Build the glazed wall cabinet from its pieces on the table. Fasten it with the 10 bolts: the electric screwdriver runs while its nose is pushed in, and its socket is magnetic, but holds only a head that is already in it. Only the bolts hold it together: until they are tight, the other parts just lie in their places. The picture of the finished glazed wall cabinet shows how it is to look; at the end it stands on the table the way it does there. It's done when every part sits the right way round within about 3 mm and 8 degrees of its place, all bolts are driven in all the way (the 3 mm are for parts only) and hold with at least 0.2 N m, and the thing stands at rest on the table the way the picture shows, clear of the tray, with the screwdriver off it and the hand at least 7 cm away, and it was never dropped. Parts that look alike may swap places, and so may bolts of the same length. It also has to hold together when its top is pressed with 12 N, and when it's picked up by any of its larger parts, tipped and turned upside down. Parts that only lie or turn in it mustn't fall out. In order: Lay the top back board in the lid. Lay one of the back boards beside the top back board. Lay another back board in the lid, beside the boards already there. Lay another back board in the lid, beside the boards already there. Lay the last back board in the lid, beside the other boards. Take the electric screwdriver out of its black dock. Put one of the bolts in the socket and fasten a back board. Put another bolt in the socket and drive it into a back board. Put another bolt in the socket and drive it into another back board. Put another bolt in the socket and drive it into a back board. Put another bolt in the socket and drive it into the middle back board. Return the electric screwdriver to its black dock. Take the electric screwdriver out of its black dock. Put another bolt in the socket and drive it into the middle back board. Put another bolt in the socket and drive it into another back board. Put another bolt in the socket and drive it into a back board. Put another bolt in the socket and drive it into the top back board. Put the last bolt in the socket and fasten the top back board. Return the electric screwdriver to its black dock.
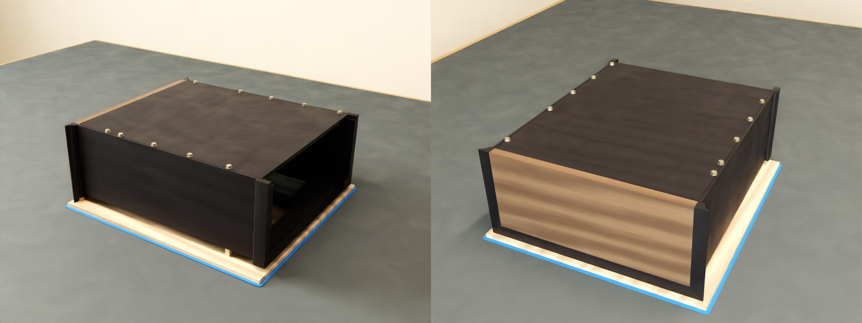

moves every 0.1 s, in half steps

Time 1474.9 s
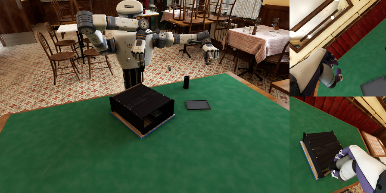C533 R491600499502600502474502403026t516523624i523563625m507564625r490543556l478542551e418539499 L591603488501586449498551586002t518465607i518440608m506457574r490459566l479461559e613596610

hold
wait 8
Rt500524493
hold
hold
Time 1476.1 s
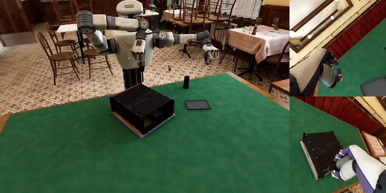C533 R491600499502600502474502403026t516523624i523563625m507564625r490543556l478542551e418539499 L591603488501586449498551586002t518465607i518440608m506457574r490459566l479461559e613596610

hold
hold
hold
hold
hold
hold
hold
hold
hold
hold
hold
hold
hold
Ri499489496
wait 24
Rt501524493
hold
hold
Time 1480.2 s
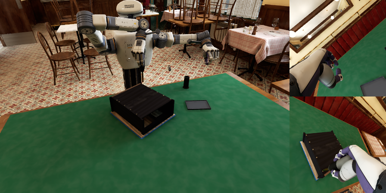C533 R491600499502600502474502403026t516523624i524562625m507565625r490543556l478542551e418539499 L591603488501586449498551586002t518465607i518440608m506457574r490459566l479461559e613596610

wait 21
Ri497489496
hold
Rt502524493
hold
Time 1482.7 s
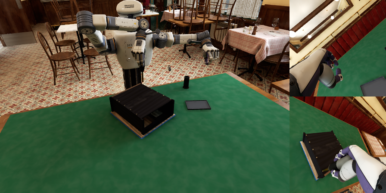C533 R491600499502600502474502403026t516523624i523563625m507565625r490543556l478542551e418539499 L591603488501586449498551586002t518465607i518440608m506457574r490459566l479461559e613596610

hold
Rt501524493
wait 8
Rt500524493
hold
hold
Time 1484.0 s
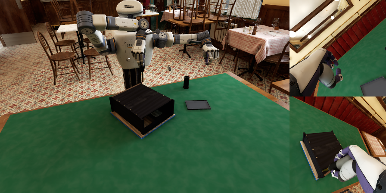C533 R491600499502600502474502403026t516523624i523563625m507565625r490543556l478542551e418539499 L591603488501586449498551586002t518465607i518440608m506457574r490459566l479461559e613596610

hold
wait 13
Ri499489497
hold
hold
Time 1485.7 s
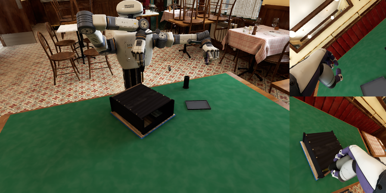C533 R491600499502600502474502403026t516523624i524562626m507565625r490543556l478542551e418539499 L591603488501586449498551586002t518465607i518440608m506457574r490459566l479461559e613596610

hold
hold
hold
hold
hold
hold
hold
hold
hold
hold
hold
hold
hold
Ri498489496
hold
hold
Rt501524493
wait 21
Rt502524493
hold
hold
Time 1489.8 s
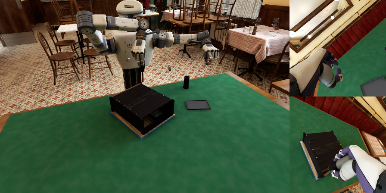C533 R491600499502600502474502403026t516523624i524562625m507564625r490543556l478542551e418539499 L591603488501586449498551586002t518465607i518440608m506457574r490459566l479461559e613596610

Rt501524493
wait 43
Rt500524493
hold
hold
Rt501524493
hold
hold
hold
hold
hold
hold
hold
hold
hold
hold
hold
hold
hold
hold
hold
hold
Ri497489496
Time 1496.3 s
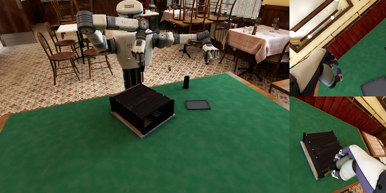C533 R491600499502600502474502403026t516523624i524562625m507565625r490543556l478542551e418539499 L591603488501586449498551586002t518465607i518440608m506457574r490459566l479461559e613596610

hold
hold
hold
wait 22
Rt500524493
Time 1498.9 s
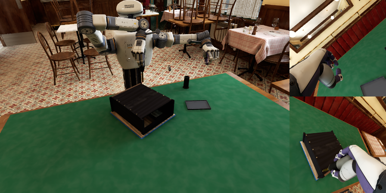C533 R491600499502600502474502403026t516523624i523563625m507565625r490543556l478542551e418539499 L591603488501586449498551586002t518465607i518440608m506457574r490459566l479461559e613596610

hold
hold
hold
hold
hold
hold
hold
hold
hold
hold
hold
hold
Rt501524493
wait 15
Ri499489497
hold
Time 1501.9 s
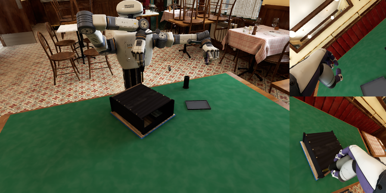C533 R491600499502600502474502403026t516523624i523563625m507565625r490543556l478542551e418539499 L591603488501586449498551586002t518465607i518440608m506457574r490459566l479461559e613596610

hold
hold
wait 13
Rt502524493
hold
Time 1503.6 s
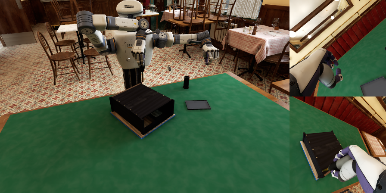C533 R491600499502600502474502403026t516523624i524562626m507565625r490543556l478542551e418539499 L591603488501586449498551586002t518465607i518440608m506457574r490459566l479461559e613596610

Ri498489496
Rm499487494
hold
Rt501524493
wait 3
R500486500e497488510
R500464500e492468527
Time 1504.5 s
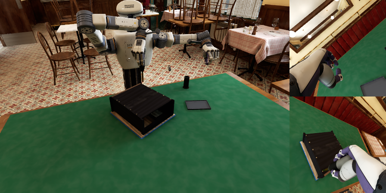C533 R491598499502600502474502403026t516523624i524562625m507565625r490543556l478542551e418538500 L591603488501586450498551586002t518465607i518440608m506457574r490459566l479461559e613596610

R499450502e489462534
R499448502
R499462502
hold
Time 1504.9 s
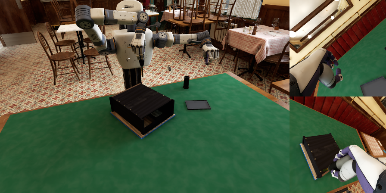C533 R491590499502600502474502403026t516523624i524562625m507564625r490543556l478542551e416533505 L591603488501586449498551586002t518465607i518440608m506457574r490459566l479461559e613596610

hold
hold
R500498500
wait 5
B500501500
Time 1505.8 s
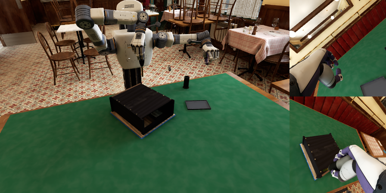C533 R491590499502600502474502403026t516523624i524562625m507565625r490543556l478542551e416533505 L591603488501586449498551586002t518465607i518440608m506457574r490459566l479461559e613596610

B500508500
B500520500
B500535500
B500547500
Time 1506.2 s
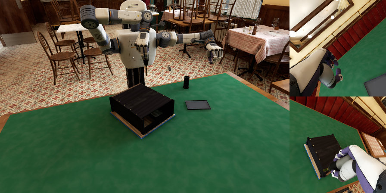C533 R501590502503600502474503403026t516523624i524562625m507565625r490543556l478542551e424533507 L600602491502586450498550586002t518465607i518440608m506457574r490459566l479461559e620596612

B499556500
B499560499
B500559499
B499554500
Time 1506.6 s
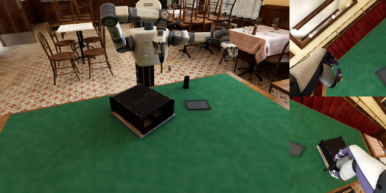C533 R526590510502600502474502404026t516523624i524562625m507564625r490543556l478542551e448533515 L626603499501586449498551586002t518465607i518440608m506457574r490459566l479461559e644596620

B499546500
B500535500
B500521500
hold
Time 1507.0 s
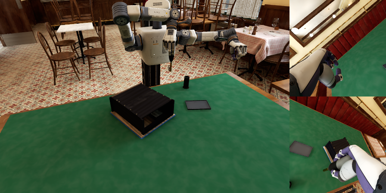C533 R539590514502600502474502404026t516523624i524562625m507564625r490543556l478542551e463533519 L639603503501586449498551586002t518465607i518440608m506457574r490459566l479461559e660596625

hold
hold
hold
hold
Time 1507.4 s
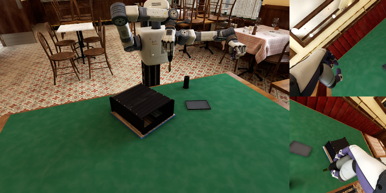C533 R537590513502600502474502404026t516523624i524562625m507565625r490543556l478542551e462533519 L637602502501586450498550586002t518465607i518440608m506457574r490459566l479461559e659596624

hold
hold
hold
hold
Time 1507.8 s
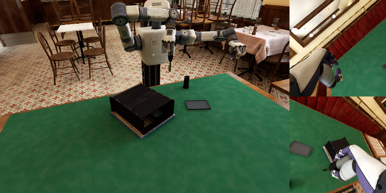C533 R538590513502600502474502404026t516523624i524562625m507565625r490543556l478542551e463533519 L637602502501586449498551586002t518465607i518440608m506457574r490459566l479461559e659596624

hold
hold
hold
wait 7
R501498502500498500500
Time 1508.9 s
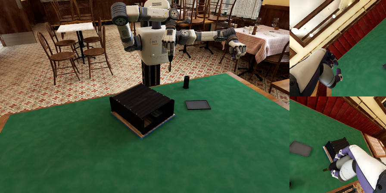C533 R538590513502600502474502403026t516523624i524562625m507565625r490543556l478542551e463533519 L637603502501586449498551586002t518465607i518440608m506457574r490459566l479461559e659596624

R510502507500486500500
R521506513500474500500
R528510517500466500500
R530510519500462500500
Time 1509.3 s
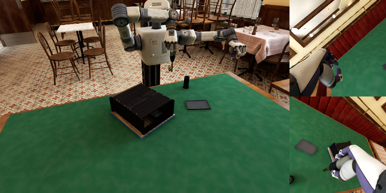C533 R542592516502600502492502400026t516523624i524562625m507564625r490543556l478542551e463534518 L637603502501586450498550586002t518465607i518440608m506457574r490459566l479461559e659596624

R530510519500462500500
R530510518500462500500
R530510518500462500500
R530512518501462498500
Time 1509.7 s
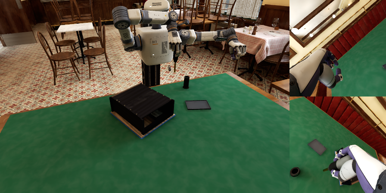C533 R548594520501600503518502402026t516523624i524562625m507564625r490543556l478542551e465537515 L637603502501586450498551586002t518465607i518440608m506457574r490459566l479461559e659596624

R530512519501462498500e504514489
R530512519501462498500
R532510520500462500500
R532510520500462500500
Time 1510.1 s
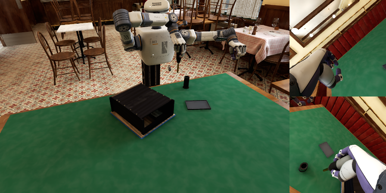C533 R554597524500600503543503410026t516523624i524562625m507564625r490543556l478542551e466540512 L637602502501586449498551586002t518465607i518440608m506457574r490459566l479461559e659596624

R532510520500462500500
R530512519501462498500
R529512521501462498500t500524493
R527512521500462500500
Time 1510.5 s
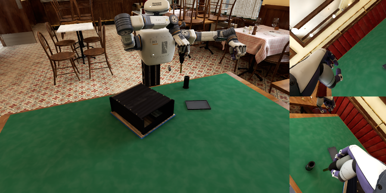C533 R560600528500600503566503425026t516523624i524562625m507565625r490543556l478542551e468545509 L637603502501586450498550586002t518465607i518440608m506457574r490459566l479461559e659596624

R530510519500462500500e510520488
R530510518500462500500t501524493
R530510519500462500500
R530510519501462498500
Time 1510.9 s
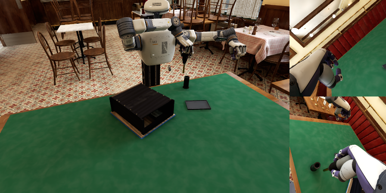C533 R566602531498600503583503445026t516523624i524562625m507565625r490543556l478542551e471549506 L638603502501586450498550586002t518465607i518440608m506457574r490459566l479461559e659596624

R530510518501462498500
R530512518501462498500
R530512519500462500500i497489496
R528514519500464500500e520524489
